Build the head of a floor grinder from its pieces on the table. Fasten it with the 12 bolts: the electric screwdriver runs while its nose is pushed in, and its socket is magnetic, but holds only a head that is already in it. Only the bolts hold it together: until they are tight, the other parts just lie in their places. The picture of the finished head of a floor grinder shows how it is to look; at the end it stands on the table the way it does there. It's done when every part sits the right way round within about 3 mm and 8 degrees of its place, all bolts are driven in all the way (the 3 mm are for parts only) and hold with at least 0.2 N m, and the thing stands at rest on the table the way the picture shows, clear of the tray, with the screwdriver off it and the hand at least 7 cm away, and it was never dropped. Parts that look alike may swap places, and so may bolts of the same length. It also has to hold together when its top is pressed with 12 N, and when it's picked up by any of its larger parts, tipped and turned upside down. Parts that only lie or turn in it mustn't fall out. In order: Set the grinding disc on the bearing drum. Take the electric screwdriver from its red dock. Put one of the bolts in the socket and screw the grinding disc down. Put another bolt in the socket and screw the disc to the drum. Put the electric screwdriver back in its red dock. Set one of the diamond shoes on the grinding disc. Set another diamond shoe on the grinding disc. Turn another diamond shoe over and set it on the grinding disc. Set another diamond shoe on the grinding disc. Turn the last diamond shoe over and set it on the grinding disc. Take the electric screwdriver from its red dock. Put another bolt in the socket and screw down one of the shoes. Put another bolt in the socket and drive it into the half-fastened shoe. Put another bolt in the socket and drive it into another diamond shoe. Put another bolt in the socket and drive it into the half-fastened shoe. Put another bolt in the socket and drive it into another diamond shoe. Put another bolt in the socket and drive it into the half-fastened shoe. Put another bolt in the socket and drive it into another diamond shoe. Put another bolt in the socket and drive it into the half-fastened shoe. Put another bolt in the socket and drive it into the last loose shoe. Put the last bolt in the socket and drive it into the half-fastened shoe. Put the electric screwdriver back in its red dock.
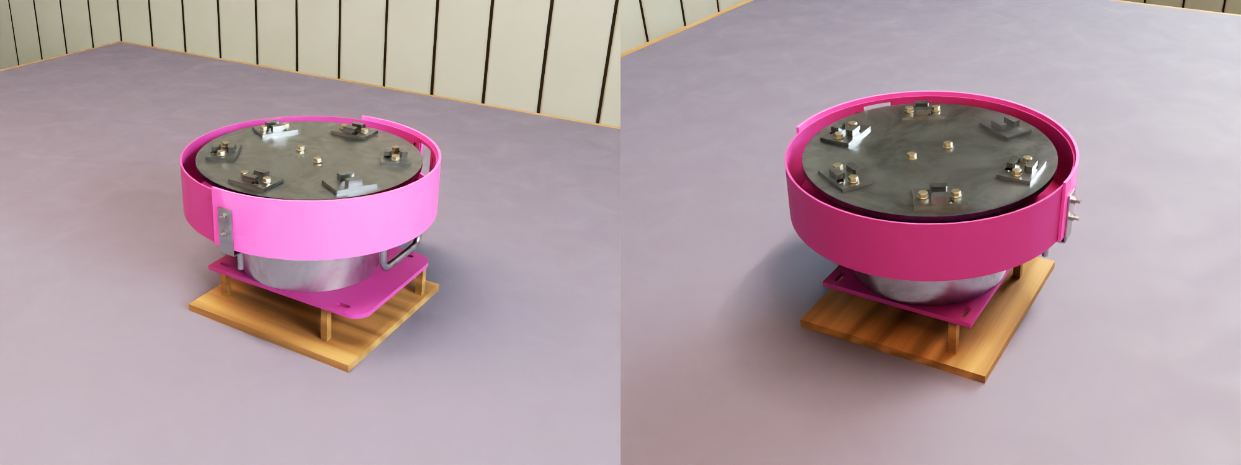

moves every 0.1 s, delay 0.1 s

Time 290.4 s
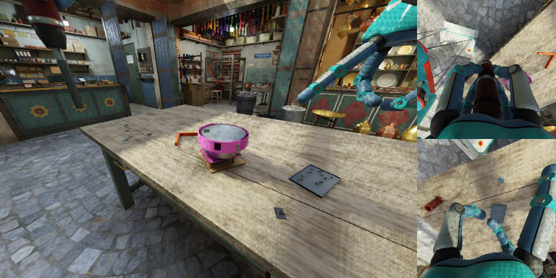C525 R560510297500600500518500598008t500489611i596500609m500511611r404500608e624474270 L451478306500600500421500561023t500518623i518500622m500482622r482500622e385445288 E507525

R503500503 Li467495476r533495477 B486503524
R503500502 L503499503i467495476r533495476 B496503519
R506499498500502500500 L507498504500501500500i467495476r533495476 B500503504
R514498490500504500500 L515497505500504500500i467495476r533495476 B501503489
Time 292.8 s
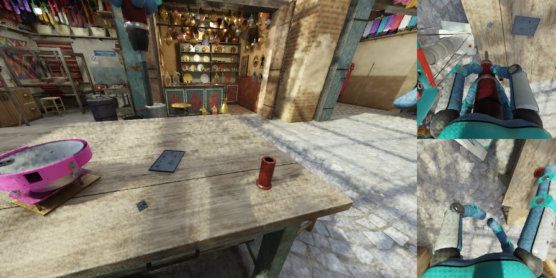C525 R583510283500600500534500594008t500489611i596500609m500511611r404500608e640469247 L478478311500600500432500573023t500518623i518500622m500482622r482500622e406444295 E507525

R503499501 L502497498i467496476m501535473r533495476 B506460436
R498499507500497500500 L495498497500498500500i467496476m501535473r533495476 B506457452
R492499512500495500500 L488499495500495499500i467496476m501535473r533495476 B506455463
R491498513500495499500 L487497494500495499500i467496476r533495476 B506453470
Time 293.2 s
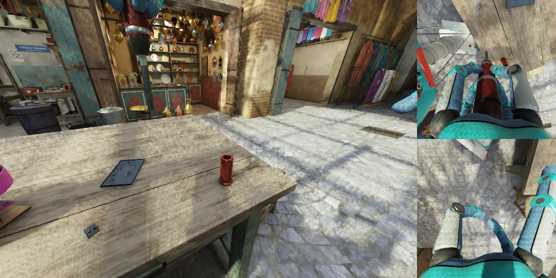C525 R584512285500600500531500595008t500489611i596500609m500511611r404500608e641469245 L477479309500600500430500572023t500518623i518500622m500482622r482500622e407444296 E507525

R494498511500496499500 L490498495500496500500i467496476r533495476 B505452477
R495498508500497500500 L493498495500496500500i467496476r533496476 B504450482
R495498506500497500500 L493497495500497500500i467496476r533496476 B503449486
R496498504500498500500 L495497495500498500500i467496476r533496476 B502448491
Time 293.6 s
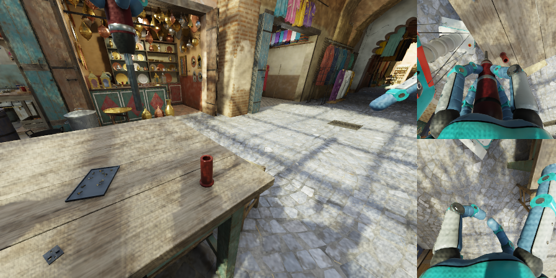C525 R581512290500600500526500597008t500489611i596500609m500511611r404500608e638471249 L473479307500600500426500567023t500518623i518500622m500482622r482500622e403444295 E507525

R497498503500498500500 L496497495500498500500i467496476r533496476 B501447493
L497497496i467496476r533496476 B501447492
L499498497i467496476r533496476
R499499501500499500500 L499498498500499500500i467496476r533496476
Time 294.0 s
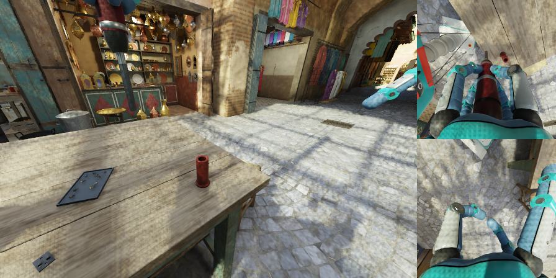C525 R580511291500600500523500597008t500489611i596500609m500511611r404500608e637472250 L472479306500600500425500566023t500518623i518500622m500482622r482500622e402444295 E507525

R496499503500498500500 L495498497500498500500i467496476r533496476
R495498503 L494498497i467496476r533496476
Li467496476m501535472r533496476
R501499498 L502497498i467496476m501536472r533496476
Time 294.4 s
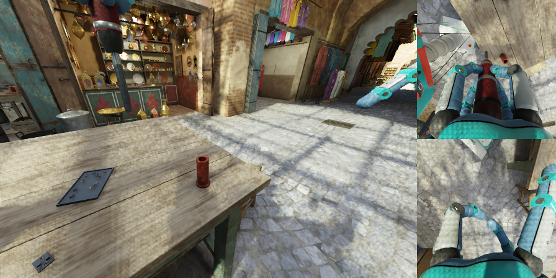C525 R579511293500600500522500598008t500489611i596500609m500511611r404500608e636472251 L470479306500600500423500564023t500518623i518500622m500482622r482500622e401444295 E507525

R502499497 Li467496476m501535473r533496476
L501498500i467496476r533496476
Li467496476m501535473r533496476
Li467496476m501535473r533496476
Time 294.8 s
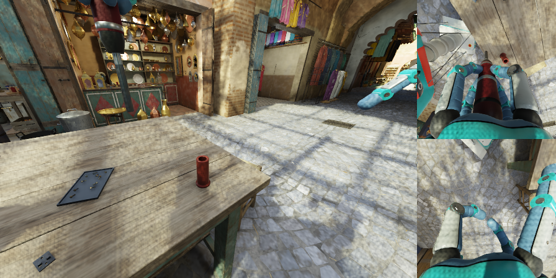C525 R579512292500600500522500598008t500489611i596500609m500511611r404500608e636472251 L471479306500600500423500564023t500518623i518500622m500482622r482500622e401444295 E507525

Li467496476m501535473r533496476 B500500500
Li467496476m501535473r533496476
Li467496476m501535473r533496476
Li467496476m501535473r533496476
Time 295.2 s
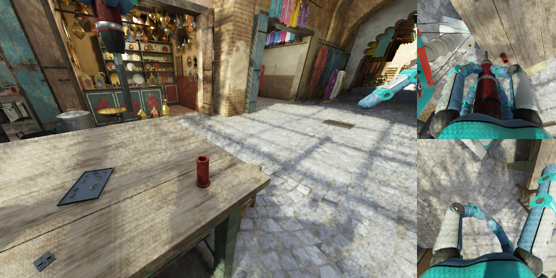C525 R579512292500600500522500598008t500489611i596500609m500511611r404500608e636472251 L471479306500600500423500564023t500518623i518500622m500482622r482500622e401444295 E507525

L501500501i467496476m501535473r533496476
L504504504i467496476m501535473r533496476
L509510509i467496476m501535473r533496476
L514517517i467496476m501535473r533496476
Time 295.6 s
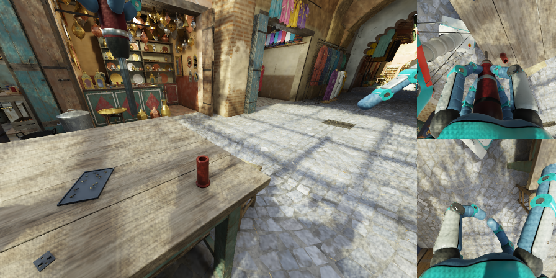C525 R579512292500600500522500598008t500489611i596500609m500511611r404500608e636472251 L472481307500600500423500564023t500518623i518500622m500482622r482500622e402445296 E507525

L518524523501500500500i467496476m501535473r533496476
L521528526i467496476m501535473r533496476
L523529528i467496476m501535473r533496476
L522530529501500501500i467496476m501535473r533496476
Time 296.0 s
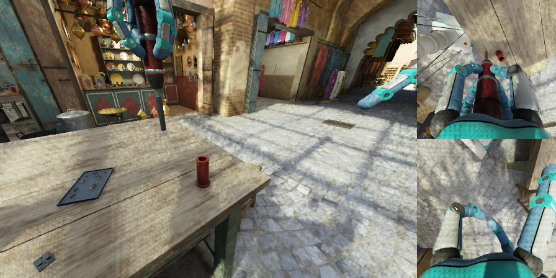C525 R579512292500600500522500598008t500489611i596500609m500511611r404500608e636472251 L481493318500600500423500564023t500518623i518500622m500482622r482500622e410451300 E507525

L523529530i467496476m501535473r533496476
L524529530i467496476m501535473r533496476
L524529528501500500500i467496476m501535473r533496476
L521527526i467496476m501535473r533496476
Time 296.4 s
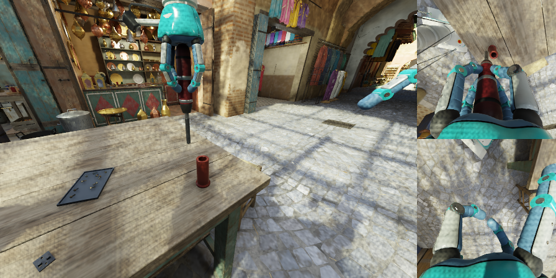C525 R579512292500600500522500598008t500489611i596500609m500511611r404500608e636472251 L491507332499600500423499564023t500518623i518500622m500482622r482500622e422459305 E507525

L516522521i467496476m501535473r533496476
L511514514i467496476m501535473r533496476
L507507508502500500500i467496476m501535473r533496476
Li467496476m501535473r533496476
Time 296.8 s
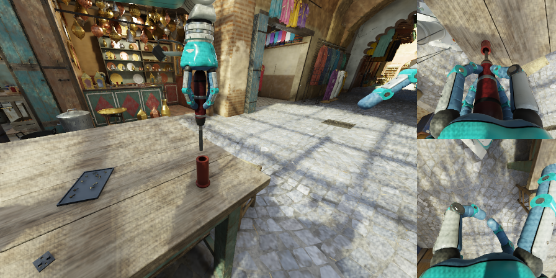C525 R579512292500600500522500598008t500489611i596500609m500511611r404500608e636472251 L497517340498600501423498564023t500518623i518500622m500482622r482500622e433465306 E507525

R500499499 Li467496476m501535473r533496476
Li467496476m501535473r533496476
Li467496476m501535473r533496476
L500498499i467496476m501535473r533496476
Li467496476m501535473r533496476
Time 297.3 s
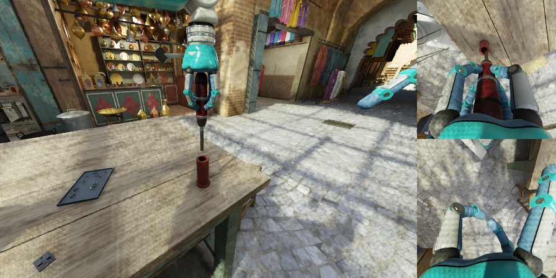C525 R579512292500600500522500598008t500489611i596500609m500511611r404500608e636472251 L498517341498600502423497564023t500518623i518500622m500482622r482500622e434465306 E507525

Li467496476m501535473r533496476
Li467496476m501535473r533496476
Li467496476m501535473r533496476
Li467496476m501535473r533496476
Li467496476m501535473r533496476
Li467496476m501535473r533496476
Li467496476m501535473r533496476
Li467496476m501535473r533496476
Li467496476m501535473r533496476
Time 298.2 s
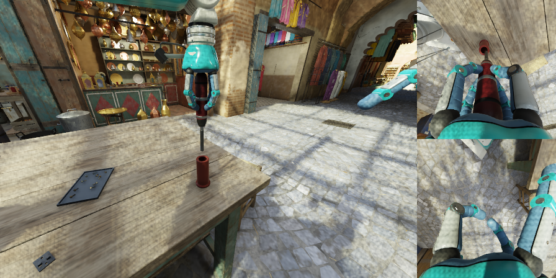C525 R579512292500600500522500598008t500489611i596500609m500511611r404500608e636472251 L498518341498600502423497564023t500518623i518500622m500482622r482500622e434465306 E507525

Li467496476m501535473r533496476
L500499498i467496476m501535473r533496476
L501503497i467496476m501535473r533496476
L501509496i467496476m501535473r533496476
L501517495i467496476m501535473r533496476
L500523495i467496476m501535473r533496476
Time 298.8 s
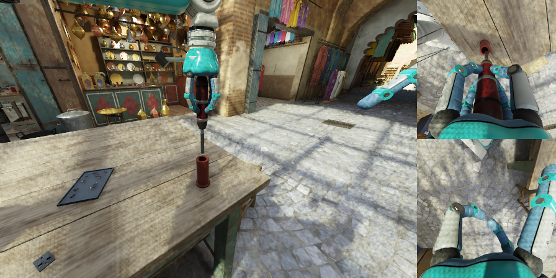C525 R579512292500600500522500598008t500489611i596500609m500511611r404500608e636472251 L498520340498600502423497564023t500518623i518500622m500482622r482500622e434466306 E507525

L500526495i467496476m501535473r533496476
L500526497i467496476m501535473r533496476
L501526498i467496476m501535473r533496476
L501523499i467496476m501535473r533496476
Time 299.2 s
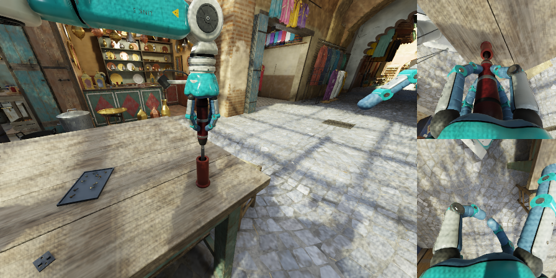C525 R579512292500600500522500598008t500489611i596500609m500511611r404500608e636472251 L498534338498600502423497564023t500518623i518500622m500482622r482500622e434474307 E507525

L500516499i467496476m501535473r533496476
L500508499i467496476m501535473r533496476
Li467496476m501535473r533496476
Li467496477m501535474r533496477
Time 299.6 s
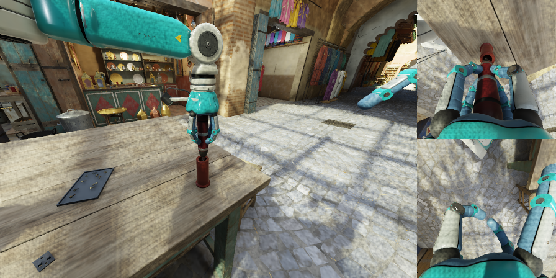C525 R579512292500600500522500598008t500489611i596500609m500511611r404500608e636472251 L499541338498600502423497564023t500518623i518500622m500482622r482500622e434477306 E507525

Li467496477m501535474r533496477
Li467496477m501535473r533496476
Li467496476m501535473r533496476
L500498499i467496476m501535473r533496476
Li467496476m501535473r533496476
Li467496477m501535474r533496477
Li467496477m501535474r533496477
Li467496476m501535473r533496476
L499500500i467496476m501535473r533496476
L499502500i467496477m501535473r533496476
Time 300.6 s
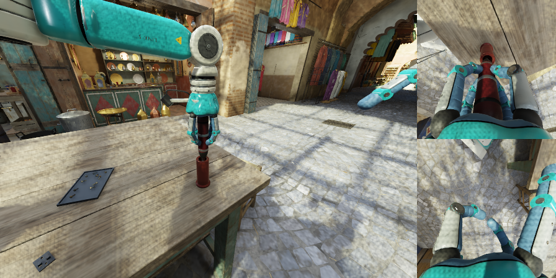C525 R579512292500600500522500598008t500489611i596500609m500511611r404500608e636472251 L499541339498600502423497564023t500518623i518500622m500482622r482500622e434477306 E507525

L499503500i467496477m501535474r533496477
L500503499i467496477m501535474r533496477
L500503499i467496476m501535473r533496476
L499503499i467496477m501535473r533496476
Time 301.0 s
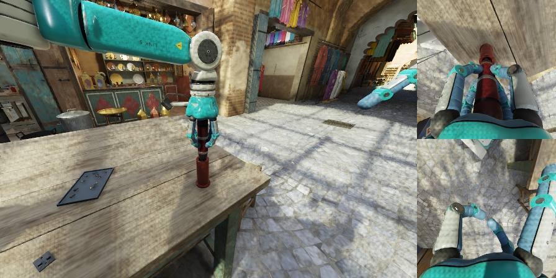C525 R579512292500600500522500598008t500489611i596500609m500511611r404500608e636472251 L498543339498600502424497564023t500518623i518500622m500482622r482500622e434479306 E507525

L499504499i467496476m501535473r533496476
L499504499i467496476m501535473r533496476
L500504499i467496477m501535473r533496477
L500504498i467496477m501535473r533496476
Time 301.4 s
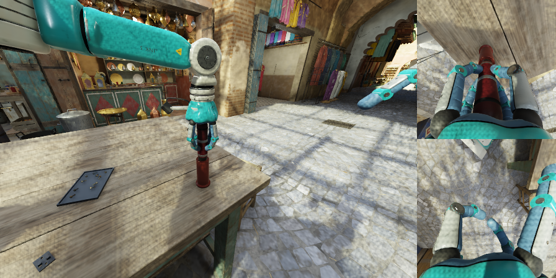C525 R579512292500600500522500598008t500489611i596500609m500511611r404500608e636472251 L498546339498600502423497564023t500518623i518500622m500482622r482500622e434480306 E507525

L500497499i467496477m501535473r533496476
L500497499i467496476m501535473r533496476
Li467496476m501535473r533496476
L500498498i467496477m501535474r533496476
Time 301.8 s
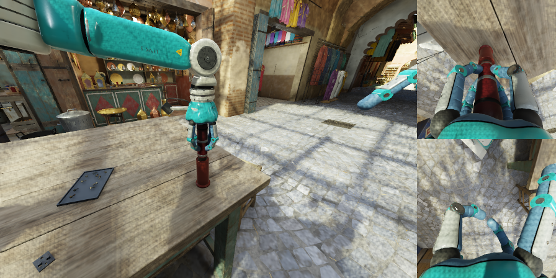C525 R579512292500600500522500598008t500489611i596500609m500511611r404500608e636472251 L498546339498600502424497564023t500518623i518500622m500482622r482500622e434480306 E507525

Li467496477m501535474r533496477
Li467496477m501535473r533496476
Li467496477m501535473r533496476
Lt500478487i469498480m501533477r531498480
Lt500489495i485498493m501517492r515498493
L500497498t500501500i500500501m500500501r500500501
Lt500502500i501500500m500499500r499500500
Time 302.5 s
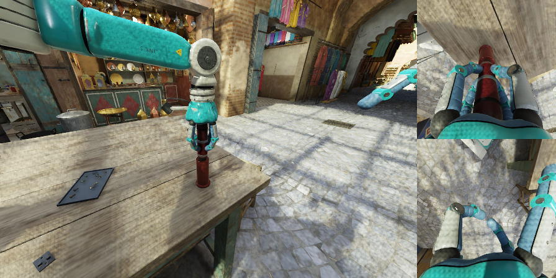C525 R579512292500600500522500598008t500489611i596500609m500511611r404500608e636472251 L498546339498600502424497564024t500519623i518500623m500482623r481500623e434480306 E507525

L500498499t500503499i502500499m500498499r498500499
L500494499t500503500i503500499m500497499r497500499
L500486499t500509500i510500500m500490500r490500500
L500475499t500517500i518500500m500482500r481500500
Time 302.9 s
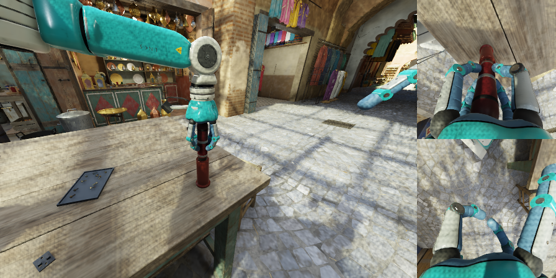C525 R579512292500600500522500598008t500489611i596500609m500511611r404500608e636472251 L498544339498600502424497564031t500522623i521500622m500478623r478500623e434480306 E507525

L501465498t500518500i519500500m500481500r481500500
L501459499i514500500r487500500
L500455500m500493500
L500462499
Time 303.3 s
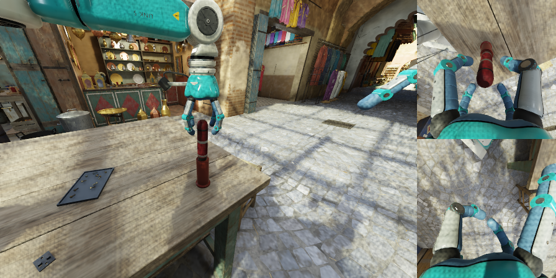C525 R579512292500600500522500598008t500489611i596500609m500511611r404500608e636472251 L498529339498600502423497564067t500541623i540500623m500460623r460500623e433472307 E507525

L500472498
L500485499
L500493500
hold
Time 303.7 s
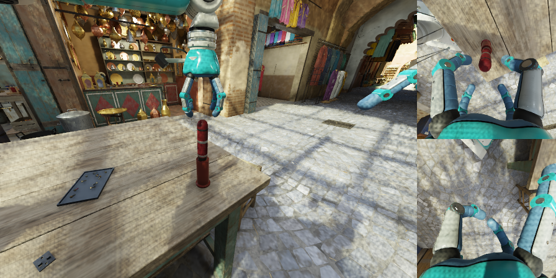C525 R579512292500600500522500598008t500489611i596500609m500511611r404500608e636472251 L498520339498600502423497564069t500542623i541500623m500459623r459500623e433466306 E507525

L500498499
hold
hold
hold
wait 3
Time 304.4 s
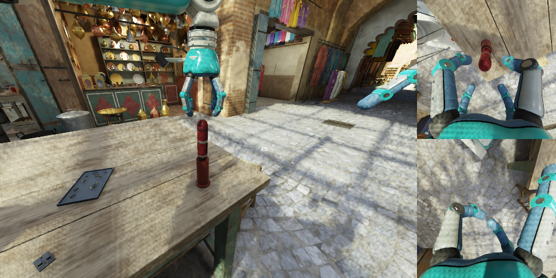C525 R579512292500600500522500598008t500489611i596500609m500511611r404500608e636472251 L498520339498600502423497564069t500542623i541500623m500459623r459500623e433466306 E507525

hold
hold
hold
hold
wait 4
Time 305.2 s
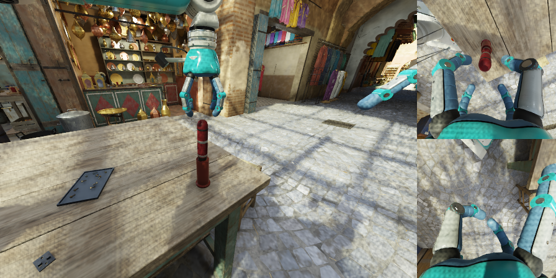C525 R579512292500600500522500598008t500489611i596500609m500511611r404500608e636472251 L498520339498600502423497564069t500542623i541500623m500459623r459500623e433466306 E507525

hold
hold
hold
hold
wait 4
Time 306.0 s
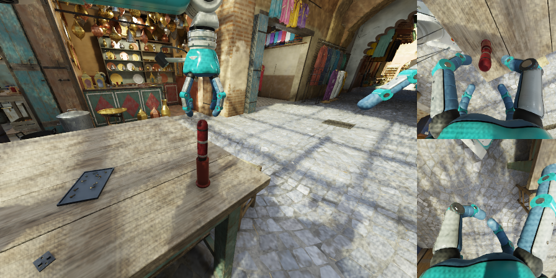C525 R579512292500600500522500598008t500489611i596500609m500511611r404500608e636472251 L498520339498600502423497564069t500542623i541500623m500459623r459500623e433466306 E507525

hold
hold
hold
hold
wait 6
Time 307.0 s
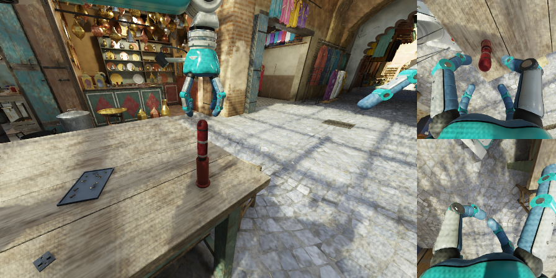C525 R579512292500600500522500598008t500489611i596500609m500511611r404500608e636472251 L498520339498600502423497564069t500542623i541500623m500459623r459500623e433466306 E507525

hold
hold
hold
hold
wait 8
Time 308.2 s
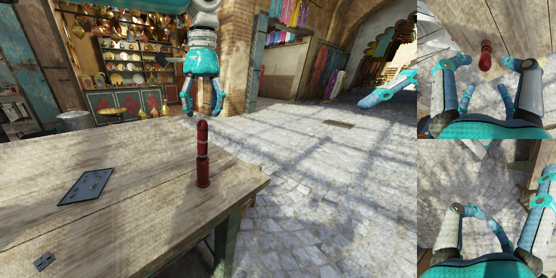C525 R579512292500600500522500598008t500489611i596500609m500511611r404500608e636472251 L498520339498600502423497564069t500542623i541500623m500459623r459500623e433466306 E507525

hold
hold
hold
hold
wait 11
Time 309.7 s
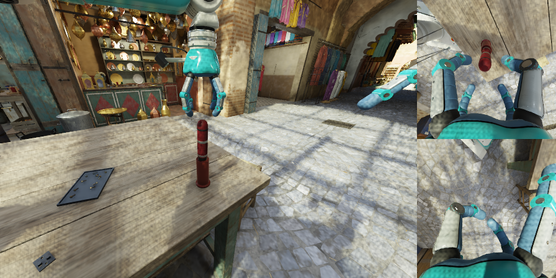C525 R579512292500600500522500598008t500489611i596500609m500511611r404500608e636472251 L498520339498600502423497564069t500542623i541500623m500459623r459500623e433466306 E507525

hold
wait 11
E511501
E536504
E570508
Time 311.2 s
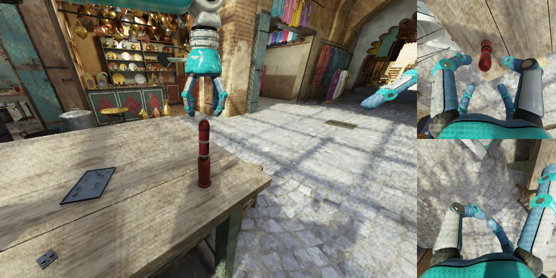C525 R581512290500600500524500597008t500489611i596500609m500511611r404500608e637472248 L501519339498600502425497566069t500542623i541500623m500459623r459500623e435466308 E509525

E602513
E624516
E631517
E624515
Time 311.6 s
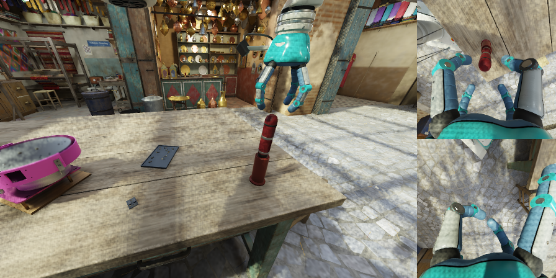C529 R600510251500600500563500577008t500489611i596500609m500511611r404500608e633471188 L549518329499600503461497592069t500542623i541500623m500459623r459500623e476465329 E534528

E603513
E570509
hold
hold
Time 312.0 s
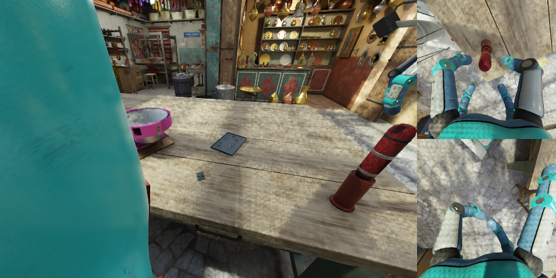C532 R601509209500600499590500544008t500489611i596500609m500511611r404500608e605470138 L586517301501600503502497600069t500542623i541500623m500459623r459500623e520463331 E558531

hold
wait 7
Lt500502501i504500501m500497501r496500501
Lt500510502i518500501m500489502r481500501
Lt500521502i536500497m500479502r464500497
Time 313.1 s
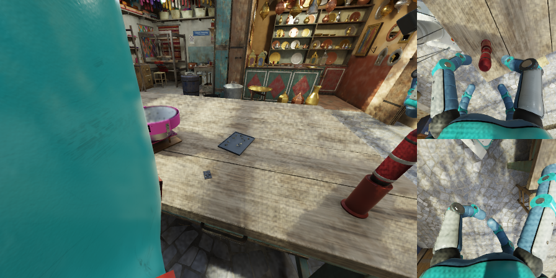C532 R600509206500600499591500542008t500489611i596500609m500511611r404500608e602469135 L588517298501600503505497600070t500542623i542500623m500459623r458500623e523463330 E560532

Lt500526500i543500490m500474500r457500490
Lt500522498i533500489m500478498r462500485
Li520500490r480500489
Lt500506498i511500493r490500493
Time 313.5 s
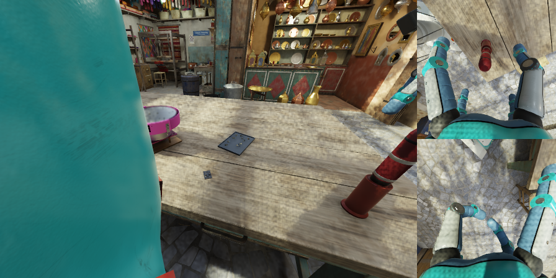C532 R600509206500600499591500542008t500489611i596500609m500511611r404500608e602469135 L588517298501600503505497600121t500568624i583500618m500433625r416500617e523463330 E560532

Li507500494r494500495
Lt500501500i506500495
Lt500499500
hold
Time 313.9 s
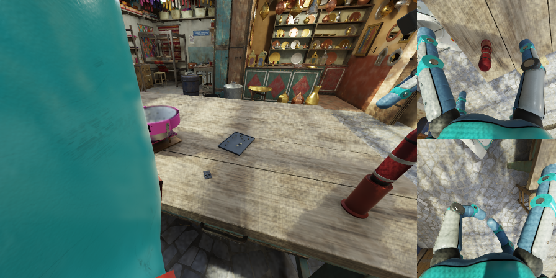C532 R600509206500600499591500542008t500489611i596500609m500511611r404500608e602469135 L588517298501600503505497600126t500574623i594500610m500428623r404500609e523463330 E560532

Lt500499500
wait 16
L498497500t500499500
L494495500500502500500
L487494501500505500500t500496500m500503500
L477498503501509500500t500493502i498500502m500509503r501500501
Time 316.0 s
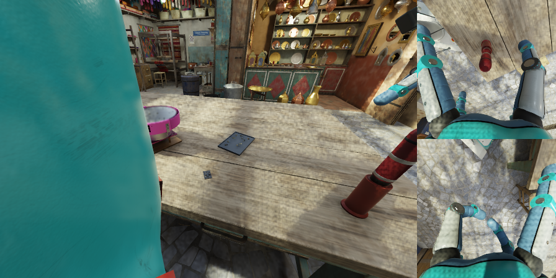C532 R600509206500600499591500542008t500489611i596500609m500511611r404500608e602469135 L587516298501600503506497600126t500572623i597500608m500428623r403500608e523463331 E560532

L466503505502513500500t500486504i495500504m500521505r504500503
L454510507503517499500t500476503i495500504m500536503r505500505
L447514508503520499500t500478502i495500504m500534501r505500504
L446514509503521500500t500477499i495500504m500535495r505500504
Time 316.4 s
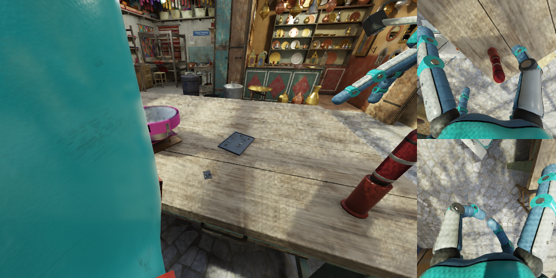C532 R600509206500600500591500542008t500489611i596500609m500511611r404500608e602469135 L573518300502600505525494597098t500558626i593500611m500446628r406500611e514463341 E560532

L448514508503521501500t500488497i495500504m500517495r505500504
L449516507503521501500t500482492i495500504m500518489r505500504
L448518507503520501500i494500504m500509492r506500504
L447519507504520501500t500509499i503500498m500478501r498500498
